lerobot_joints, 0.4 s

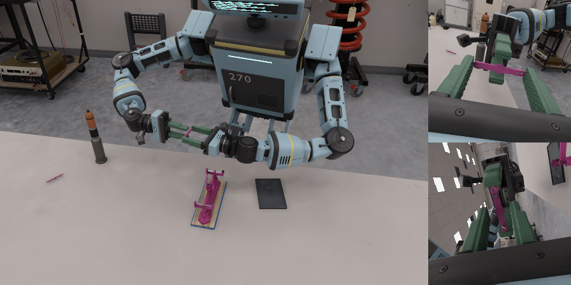R joints 86 60 -81 103 -6 47 -19, 465 -131 200, 0 100 -1, 1 -1 -100, 28. L joints 76 25 -70 97 141 -26 95, 465 -110 199, 0 -100 4, -100 0 -1, 66. Torso joints 410. Base. Camera 1295 331 861, -74 -31 -60, -39 92 0
{"right_j1.pos": 85.6, "right_j2.pos": 59.6, "right_j3.pos": -81.4, "right_j4.pos": 102.5, "right_j5.pos": -6.5, "right_j6.pos": 47.5, "right_j7.pos": -19.4, "right_grip.pos": 25, "left_j1.pos": 76.3, "left_j2.pos": 24.7, "left_j3.pos": -70.4, "left_j4.pos": 96.7, "left_j5.pos": 140.6, "left_j6.pos": -25.7, "left_j7.pos": 94.8, "left_grip.pos": 60, "t1.pos": 409.5, "forward.pos": 0.0, "left.pos": 0.0, "turn_left.pos": 0.0}

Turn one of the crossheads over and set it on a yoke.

{"right_j1.pos": 84.9, "right_j2.pos": 62.7, "right_j3.pos": -80.4, "right_j4.pos": 100.8, "right_j5.pos": -6.1, "right_j6.pos": 52.4, "right_j7.pos": -19.7, "right_grip.pos": 25, "left_j1.pos": 76.3, "left_j2.pos": 24.7, "left_j3.pos": -70.3, "left_j4.pos": 96.7, "left_j5.pos": 140.6, "left_j6.pos": -25.7, "left_j7.pos": 94.8, "left_grip.pos": 51, "t1.pos": 409.5, "forward.pos": 0.0, "left.pos": 0.2, "turn_left.pos": 0.0}
